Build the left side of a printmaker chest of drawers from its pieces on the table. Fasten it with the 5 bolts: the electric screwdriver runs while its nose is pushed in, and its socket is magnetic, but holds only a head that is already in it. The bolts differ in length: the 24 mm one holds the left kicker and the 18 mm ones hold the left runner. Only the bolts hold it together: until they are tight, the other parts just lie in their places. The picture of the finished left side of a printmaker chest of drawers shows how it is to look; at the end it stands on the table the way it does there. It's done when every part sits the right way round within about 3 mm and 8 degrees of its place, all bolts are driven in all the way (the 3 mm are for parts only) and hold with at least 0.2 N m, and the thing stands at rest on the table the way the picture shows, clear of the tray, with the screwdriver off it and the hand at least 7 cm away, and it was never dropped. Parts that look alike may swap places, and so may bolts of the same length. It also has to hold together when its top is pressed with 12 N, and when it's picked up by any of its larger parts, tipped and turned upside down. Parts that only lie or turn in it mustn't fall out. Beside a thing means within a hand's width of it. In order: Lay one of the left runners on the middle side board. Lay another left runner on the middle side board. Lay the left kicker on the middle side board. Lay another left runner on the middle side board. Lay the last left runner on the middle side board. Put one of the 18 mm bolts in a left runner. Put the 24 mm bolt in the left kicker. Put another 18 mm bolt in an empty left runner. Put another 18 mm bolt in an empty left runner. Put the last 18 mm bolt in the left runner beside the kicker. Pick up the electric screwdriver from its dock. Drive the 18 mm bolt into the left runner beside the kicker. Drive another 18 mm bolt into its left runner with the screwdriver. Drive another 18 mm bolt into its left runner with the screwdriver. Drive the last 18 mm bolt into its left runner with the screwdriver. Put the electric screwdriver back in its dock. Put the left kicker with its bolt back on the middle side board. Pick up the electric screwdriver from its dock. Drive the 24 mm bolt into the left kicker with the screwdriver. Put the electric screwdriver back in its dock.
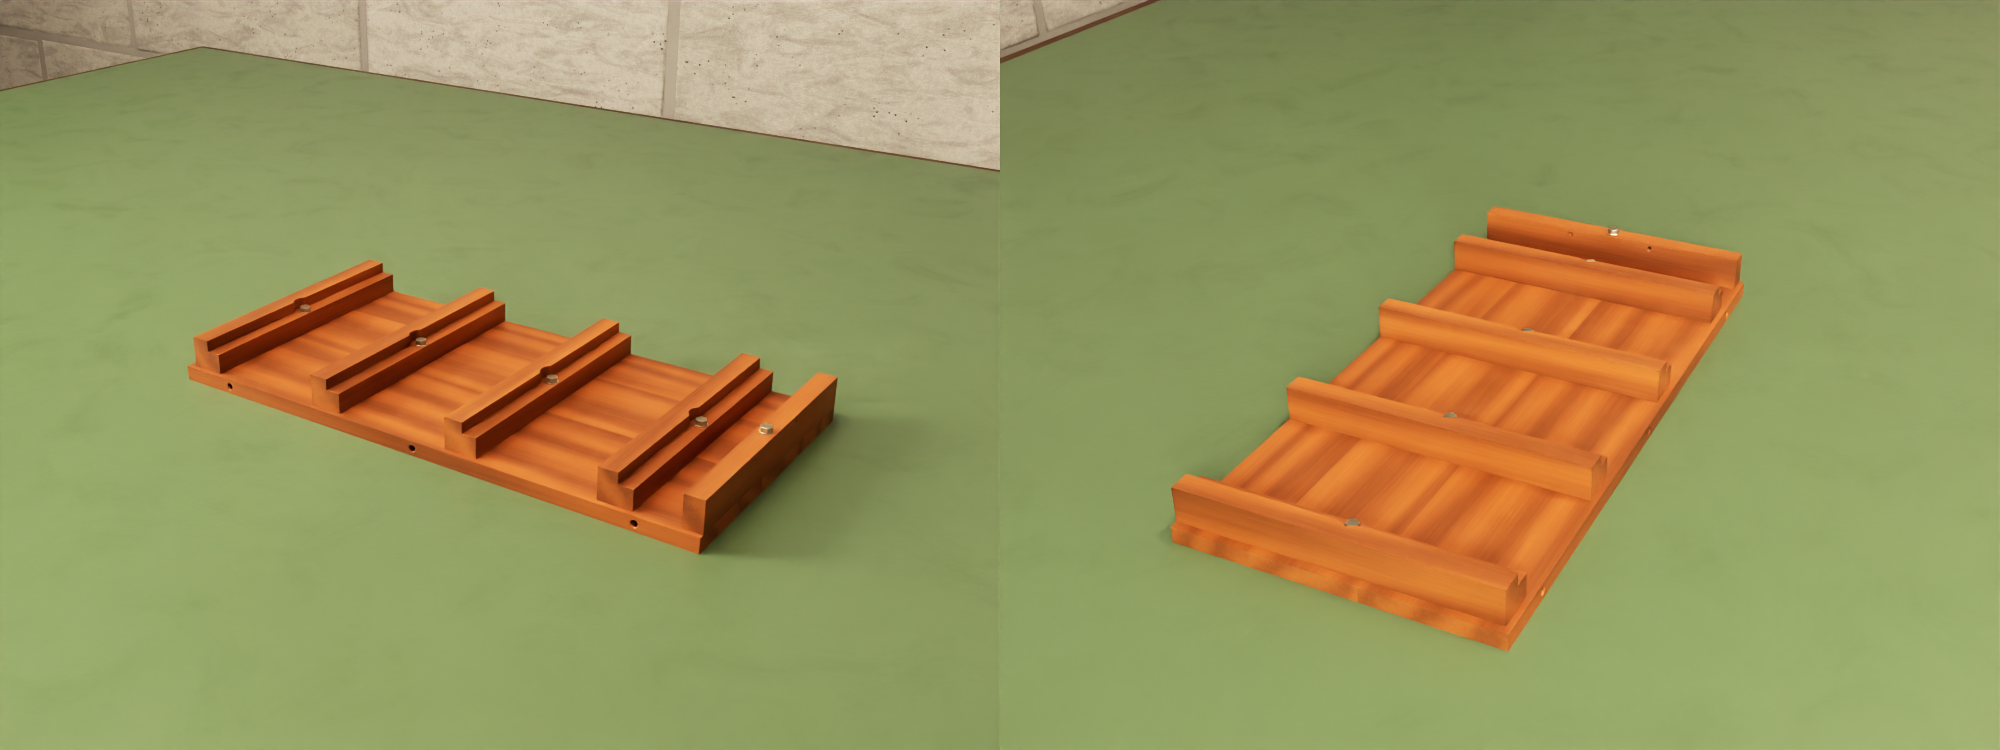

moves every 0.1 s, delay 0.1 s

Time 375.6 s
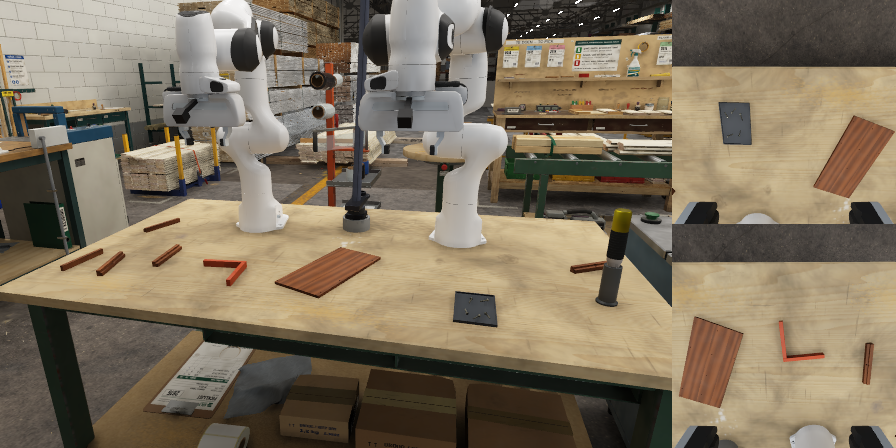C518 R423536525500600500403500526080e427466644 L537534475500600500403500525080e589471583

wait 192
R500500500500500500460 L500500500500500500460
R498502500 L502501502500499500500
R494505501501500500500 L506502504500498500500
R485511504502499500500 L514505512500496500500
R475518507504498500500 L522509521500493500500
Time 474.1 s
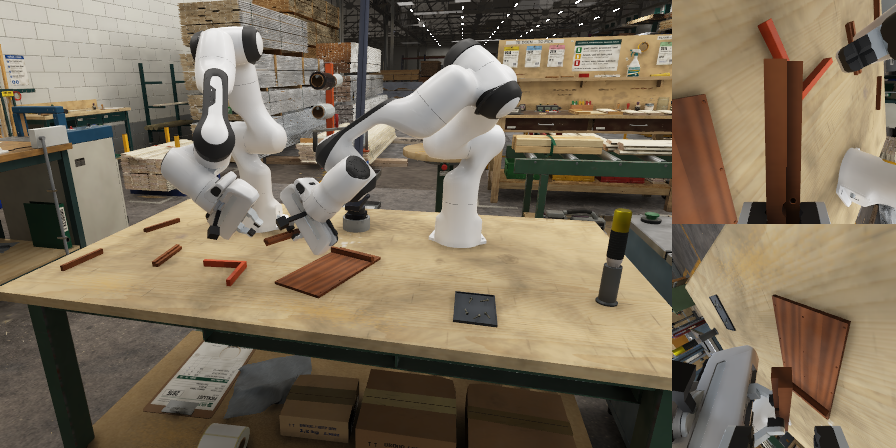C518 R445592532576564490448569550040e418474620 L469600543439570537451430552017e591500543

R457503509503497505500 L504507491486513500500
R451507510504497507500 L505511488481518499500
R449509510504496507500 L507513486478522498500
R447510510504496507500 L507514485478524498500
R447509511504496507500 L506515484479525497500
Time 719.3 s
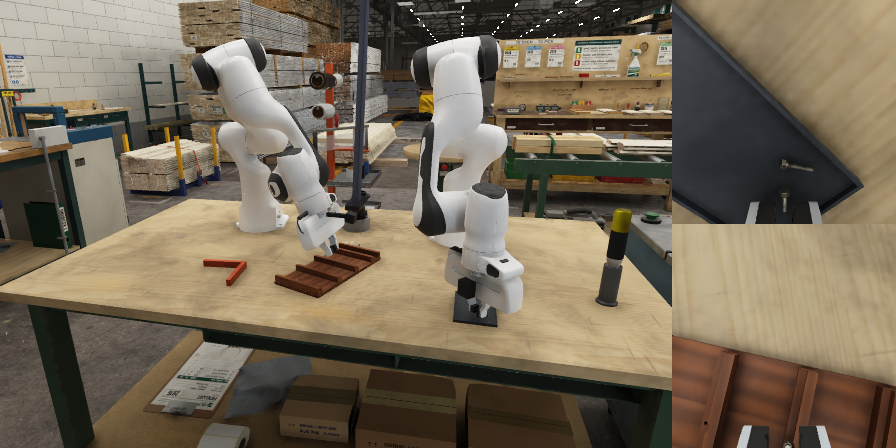C518 R500610536540590486461502408018e422488598 L581628481500600500549500413009e577491555

R537473486492493476500 Le494503500
R533475487492495478500 L499502500
R526480491493496483500
R517487493495497489500 L501501500
R508494496498499494500 L500501500
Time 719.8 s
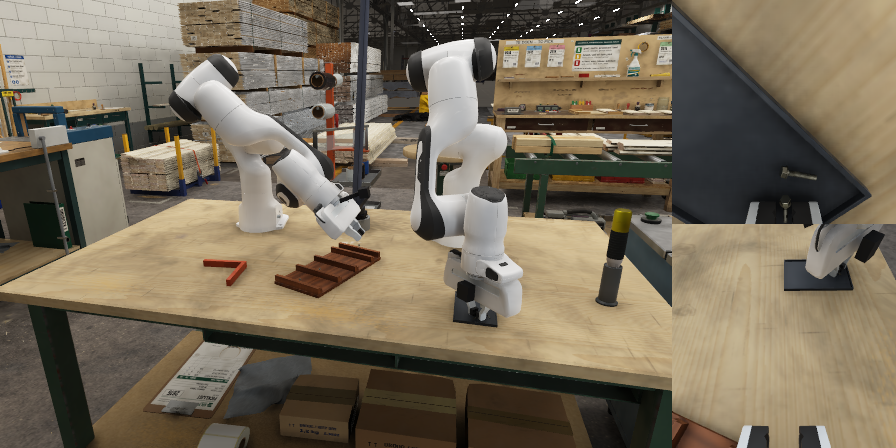C518 R518596529573566480474500403018e405507587 L580630481500600500549500413009e574492555

R503498498
hold
hold
hold
hold
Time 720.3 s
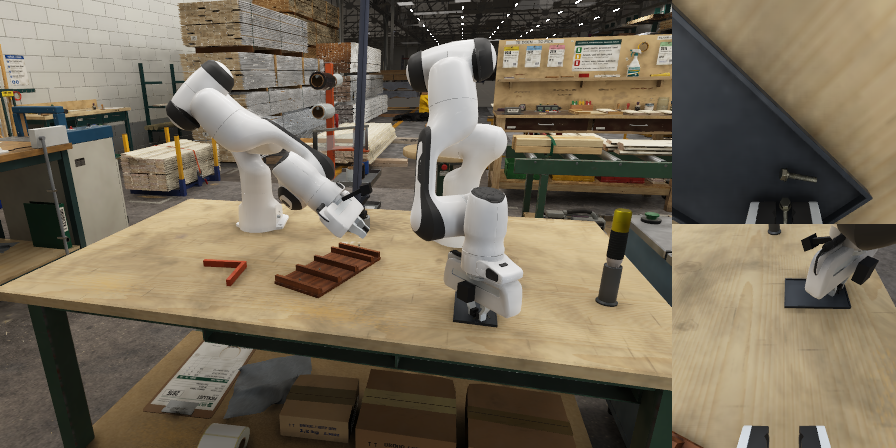C518 R520595528575563480474500403018e404509586 L580630481500600500549500413009e574492555

hold
hold
hold
hold
hold
hold
hold
hold
hold
L500500500500500500490
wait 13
L500500499
L499499499
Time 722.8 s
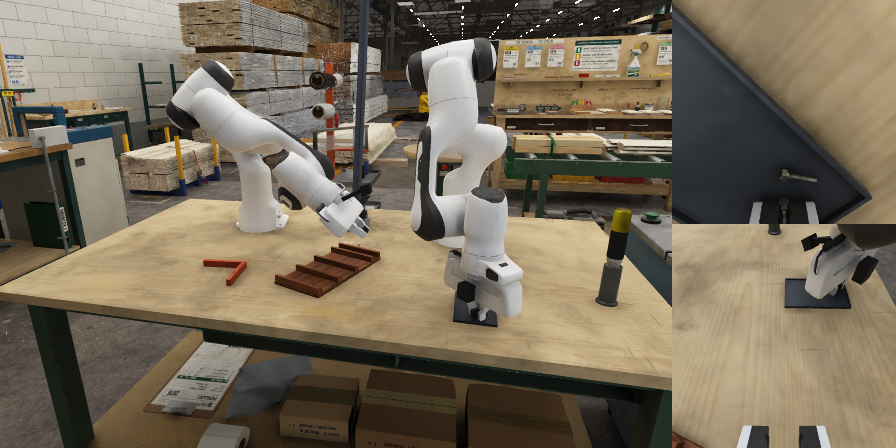C518 R520595528575563480474500403018e404509586 L580630481500600500549500413006e574492555

L500498501
L501498504
L502499505
L501500504
L501501503
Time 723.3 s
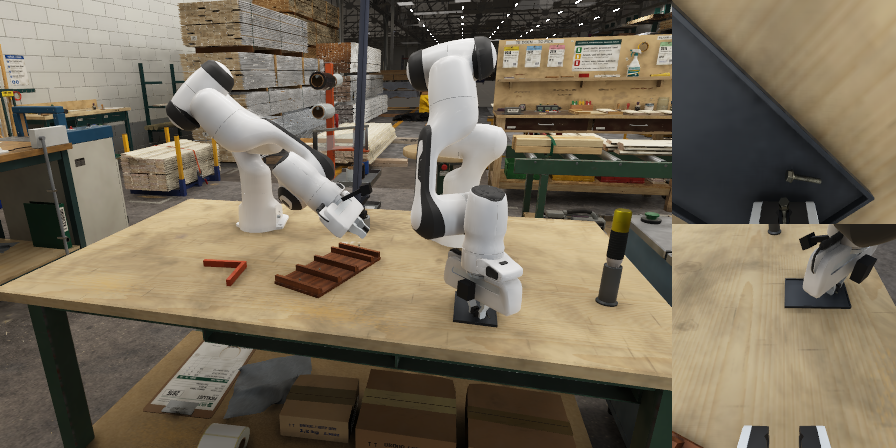C518 R520595528575563480474500403018e404509586 L581629482500600500549500413006e574491556

L500501501500500500515
L500500500500500500504
hold
L500500500
hold
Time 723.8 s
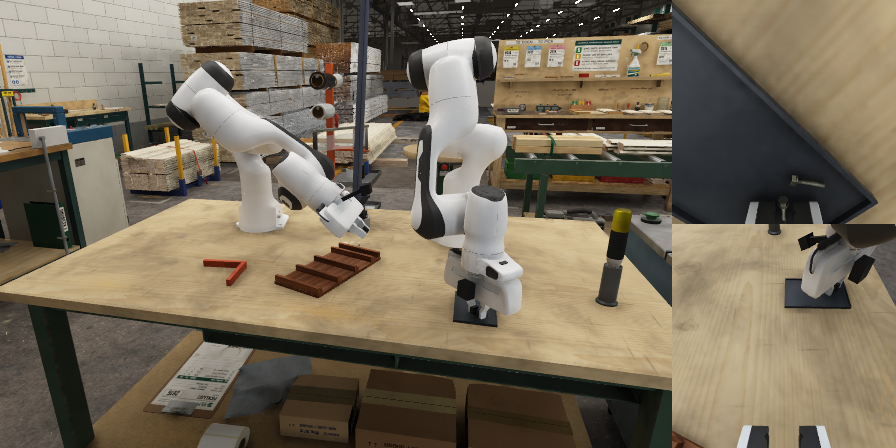C518 R520595528575563480474500403018e404509586 L581629483500600500549500413010e575491556

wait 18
L499500500
L498500499
L496500498500499500500
L495501496
L494501496500499500500e492504500
L494501497500499500500
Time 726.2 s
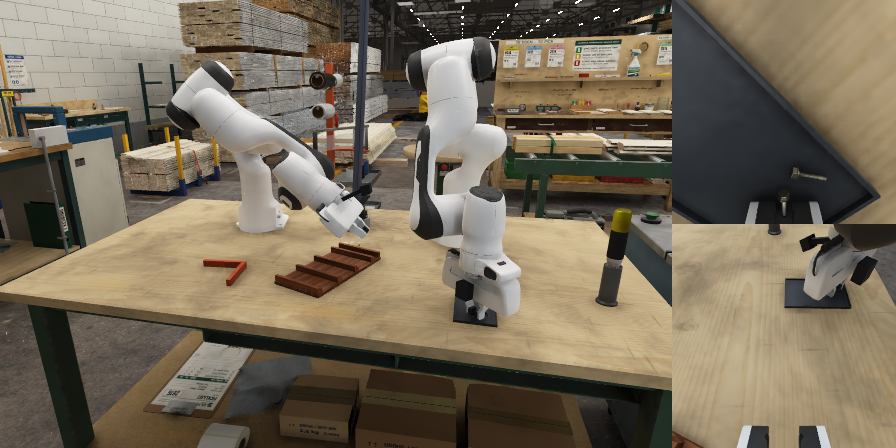C518 R520595528575563480474500403018e404509586 L579630481500600500550500413010e573492555

L495501499500499500500
hold
L500500500
hold
L500500499500500500490
